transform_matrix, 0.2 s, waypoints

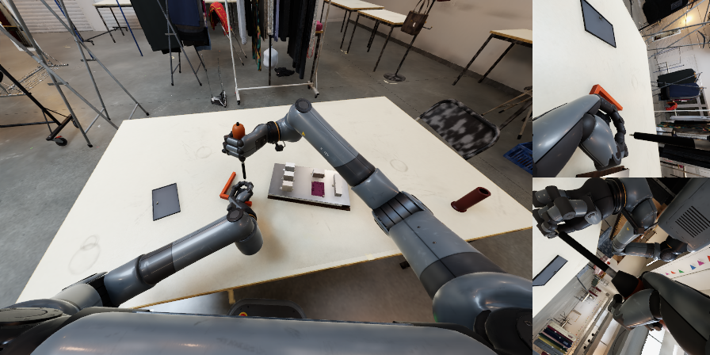R 538 150 261, 26 96 -2, -96 26 -1, 0, tips 38 58 105, 24 37 70, 6 36 69, -13 33 63. L 522 89 92, 95 -30 9, -29 -74 60, 0, tips 17 -40 107, 24 -50 108, 6 -44 70, -13 -41 63. Base. Camera 127 3 601, 64 2 -77, 4 -100 0
right matrix: 0.001 -0.965 0.262 0.538 -0.025 0.262 0.965 0.150 -1.000 -0.008 -0.024 0.261; gripper: 0.000; thumb: 0.038 0.058 0.105; index: 0.024 0.037 0.070; middle: 0.006 0.036 0.069; ring: -0.013 0.033 0.063
left matrix: 0.114 -0.290 0.950 0.522 0.597 -0.745 -0.299 0.089 0.794 0.601 0.088 0.092; gripper: 0.000; thumb: 0.017 -0.040 0.107; index: 0.024 -0.050 0.108; middle: 0.006 -0.044 0.070; ring: -0.013 -0.041 0.063
base: 0.000 0.000 0.000

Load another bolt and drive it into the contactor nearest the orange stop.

right matrix: -0.003 -0.965 0.264 0.539 -0.030 0.264 0.964 0.148 -1.000 -0.005 -0.030 0.272; thumb: 0.037 0.060 0.104; index: 0.024 0.046 0.056; middle: 0.009 0.045 0.058; ring: -0.012 0.044 0.055
left matrix: 0.114 -0.290 0.950 0.523 0.597 -0.745 -0.299 0.089 0.794 0.601 0.088 0.094; thumb: 0.018 -0.043 0.106; index: 0.024 -0.048 0.107; middle: 0.006 -0.044 0.069; ring: -0.013 -0.041 0.061
base: 0.000 0.000 0.001
